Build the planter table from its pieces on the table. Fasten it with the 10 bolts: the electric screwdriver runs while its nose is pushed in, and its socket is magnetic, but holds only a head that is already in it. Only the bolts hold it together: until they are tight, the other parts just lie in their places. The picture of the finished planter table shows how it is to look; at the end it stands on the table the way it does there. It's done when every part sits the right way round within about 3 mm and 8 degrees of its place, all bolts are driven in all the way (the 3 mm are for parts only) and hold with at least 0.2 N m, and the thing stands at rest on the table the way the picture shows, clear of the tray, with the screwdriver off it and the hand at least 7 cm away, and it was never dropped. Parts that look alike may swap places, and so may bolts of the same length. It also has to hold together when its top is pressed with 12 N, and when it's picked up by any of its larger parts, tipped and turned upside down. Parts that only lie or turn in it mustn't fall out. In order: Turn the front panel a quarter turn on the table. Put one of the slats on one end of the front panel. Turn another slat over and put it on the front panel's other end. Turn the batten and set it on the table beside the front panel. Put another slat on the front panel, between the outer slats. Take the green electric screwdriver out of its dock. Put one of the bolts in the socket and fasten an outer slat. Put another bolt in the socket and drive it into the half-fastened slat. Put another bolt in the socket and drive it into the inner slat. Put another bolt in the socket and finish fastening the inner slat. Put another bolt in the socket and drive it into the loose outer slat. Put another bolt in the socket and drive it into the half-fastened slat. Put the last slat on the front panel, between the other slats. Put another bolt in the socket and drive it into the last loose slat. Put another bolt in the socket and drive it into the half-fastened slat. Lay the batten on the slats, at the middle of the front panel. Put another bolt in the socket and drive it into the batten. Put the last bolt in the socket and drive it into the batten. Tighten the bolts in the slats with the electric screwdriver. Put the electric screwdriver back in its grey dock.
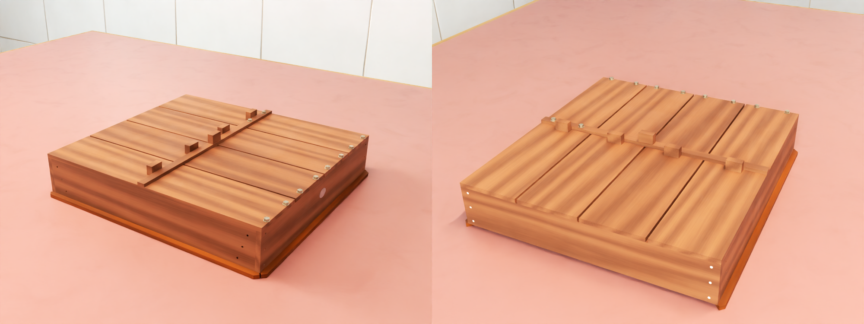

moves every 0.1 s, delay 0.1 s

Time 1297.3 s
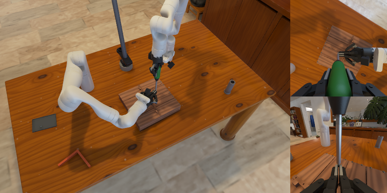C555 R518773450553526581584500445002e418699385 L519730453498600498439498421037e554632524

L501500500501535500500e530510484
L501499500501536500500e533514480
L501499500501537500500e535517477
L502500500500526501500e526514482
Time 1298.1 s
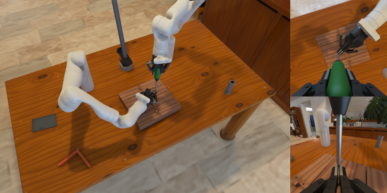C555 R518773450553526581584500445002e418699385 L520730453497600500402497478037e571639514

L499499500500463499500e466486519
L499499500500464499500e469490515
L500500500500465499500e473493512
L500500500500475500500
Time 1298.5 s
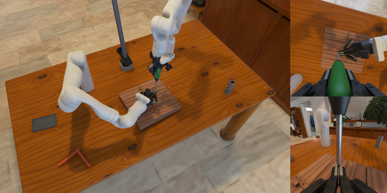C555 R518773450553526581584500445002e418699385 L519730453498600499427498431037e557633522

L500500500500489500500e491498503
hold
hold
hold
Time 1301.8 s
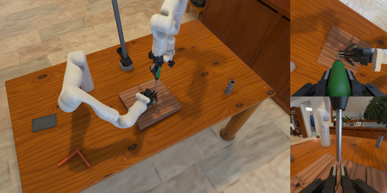C555 R518773450553526581584500445008e418699385 L519728453498600498445498417037e552632525

hold
hold
hold
hold
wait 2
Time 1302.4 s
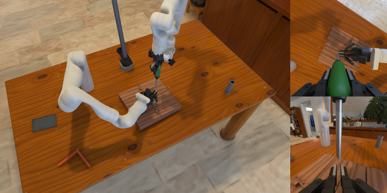C555 R518773450553526581584500445008e418699385 L519726453498600498445498417037e552632525

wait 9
R500500499 L498499501
R499500498 L495499502
R496500494 L486500507
R493500489499501502504 L475502513
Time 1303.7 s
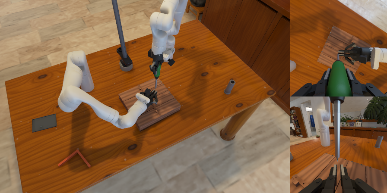C555 R518773450553526581584500445008e418699385 L518726454498600498445498417037e552632525

R492501489495503506500 L467508518
R492501492491506509509 L465515520
R493501497489509512500 L466522519
R493501498487512515504 L468525518
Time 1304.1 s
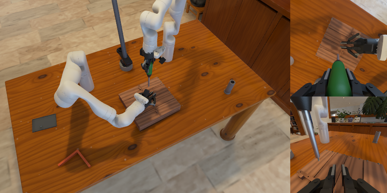C555 R514773446554535576581503442018e415690388 L506730461498600498445498417037e548631526

R493501502486513515500 L476523514500500500500
R493502501485514514504e506440544 L485520508
R494502501485514513500 L494514503
R495501502486514512500 L499507501
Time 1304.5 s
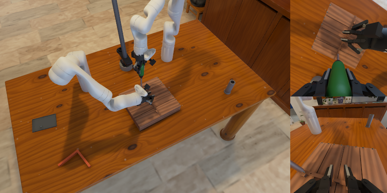C555 R512774446556561556567506426026e415666403 L495740466499600498445498417037e544632523

R496503501489512509500 L500501500
R497504501492509506500
R498505500495506503500
R499504501498502501505
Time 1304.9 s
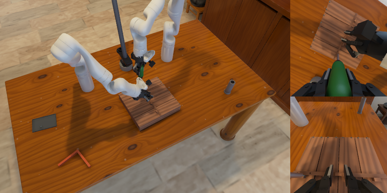C555 R510775446555576535553501415026e419652418 L495743467498600498445498417037e544633522

R500504499
hold
R500501500500500500497
R500500500
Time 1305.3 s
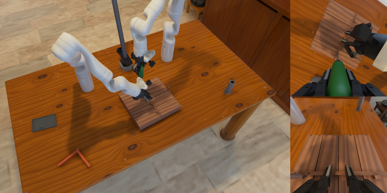C555 R510777446555577533551500414031e419652417 L495743467498600498445498417037e544632523

hold
hold
hold
hold
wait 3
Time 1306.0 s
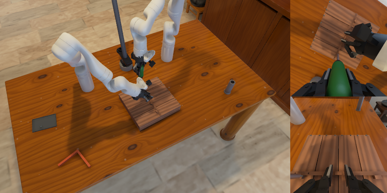C555 R510777446555577533551500414028e419652417 L495743467498600498445498417037e544632523

hold
hold
hold
hold
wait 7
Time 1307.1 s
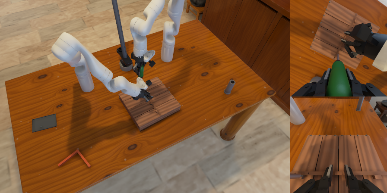C555 R510777446555577533551500414028e419652417 L495743467498600498445498417037e544632523

hold
hold
hold
hold
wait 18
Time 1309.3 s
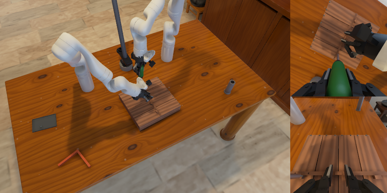C555 R510777446555577533551500414028e419652417 L495743467498600498445498417037e544632523

hold
hold
hold
hold
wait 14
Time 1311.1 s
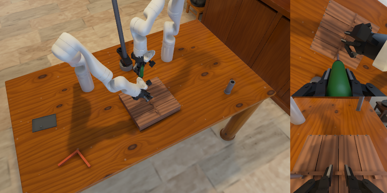C555 R510777446555577533551500414028e419652417 L495743467498600498445498417037e544632523

hold
hold
hold
hold
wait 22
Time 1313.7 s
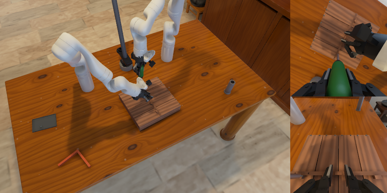C555 R510777446555577533551500414028e419652417 L495743467498600498445498417037e544632523

hold
hold
hold
hold
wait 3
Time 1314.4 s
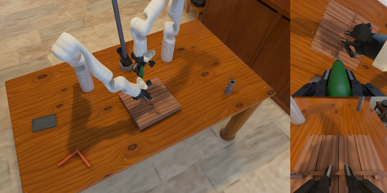C555 R510777446555577533551500414028e419652417 L495743467498600498445498417037e544632523

hold
hold
hold
hold
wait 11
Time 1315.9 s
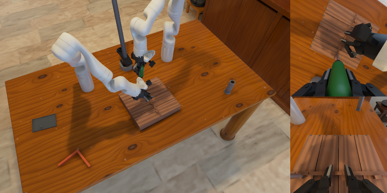C555 R510777446555577533551500414028e419652417 L495743467498600498445498417037e544632523

hold
hold
hold
hold
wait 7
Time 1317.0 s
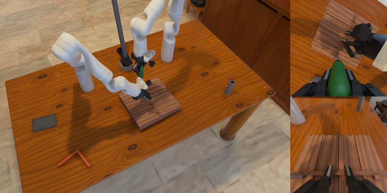C555 R510777446555577533551500414028e419652417 L495743467498600498445498417037e544632523

hold
hold
hold
hold
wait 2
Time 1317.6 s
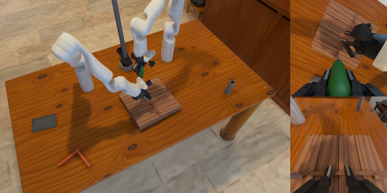C555 R510777446555577533551500414028e419652417 L495743467498600498445498417037e544632523

hold
hold
hold
hold
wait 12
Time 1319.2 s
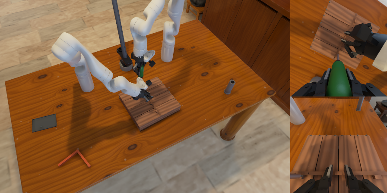C555 R510777446555577533551500414028e419652417 L495743467498600498445498417037e544632523

hold
hold
hold
hold
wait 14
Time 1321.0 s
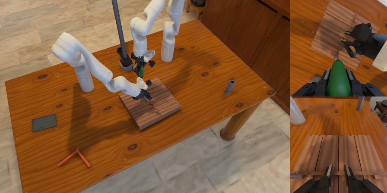C555 R510777446555577533551500414028e419652417 L495743467498600498445498417037e544632523

hold
hold
hold
hold
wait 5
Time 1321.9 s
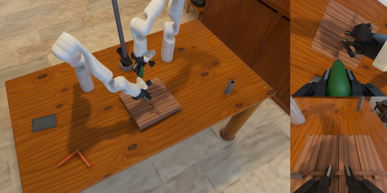C555 R510777446555577533551500414028e419652417 L495743467498600498445498417037e544632523

hold
R500502500 L502500498
R499504501 L504501497
R499508501 L506503497
R500510501 L506504497
R500511500 L505503498
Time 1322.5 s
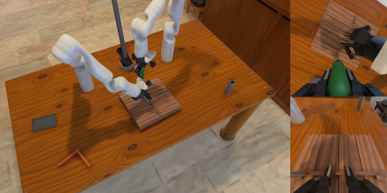C555 R510779446555577533551500414028e420654416 L496744466498600498445498417037e545633522

R500508500 L502502499
R500506499 L499501500
R501503500 L499501500
L500501500
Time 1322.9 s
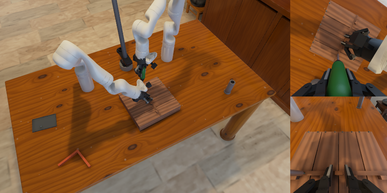C555 R510783446555577533551500414028e420658412 L497745465498600498445498416037e545633522

L500502500
L500503500
L500504501
hold
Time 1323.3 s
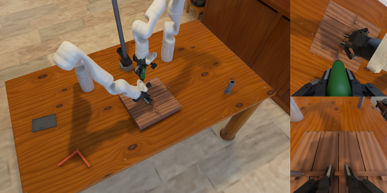C555 R510783446555577533551500414028e420658411 L497745465499600498445498416037e545633521

hold
hold
L500503500
hold
hold
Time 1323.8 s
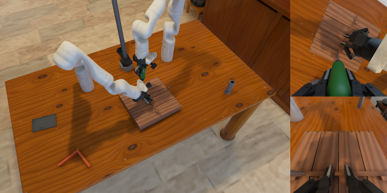C555 R510783446555577533551500414028e420658411 L497746465499600498445498417037e545633521

hold
hold
hold
hold
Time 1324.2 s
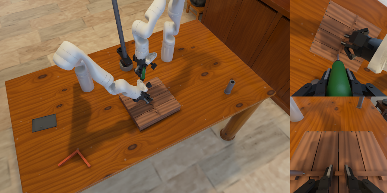C555 R510783446555577533551500414028e420658411 L497746465499600498445498417037e545633521

hold
hold
hold
L500498500
L500496500
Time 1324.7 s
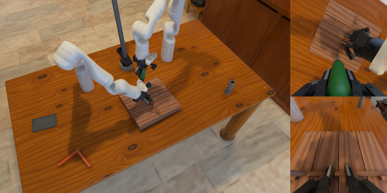C555 R510783446555577533551500414028e420658411 L497747465499600498445498417037e545633521

L500494500
L500494500
L500496501
hold
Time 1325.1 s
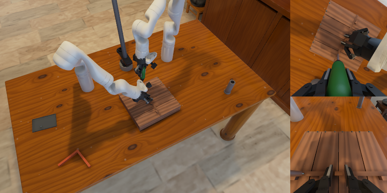C555 R510783446555577533551500414028e420658411 L497745465498600498445498417037e545633522

hold
L500500500
L500501500
L501502500
L501502500
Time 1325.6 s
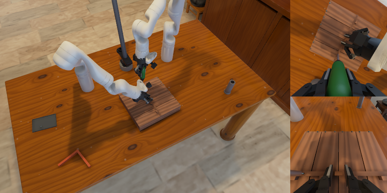C555 R510783446555577533551500414028e420658411 L497745466498600498445498417037e545633522

L500502500
L500501500
hold
hold
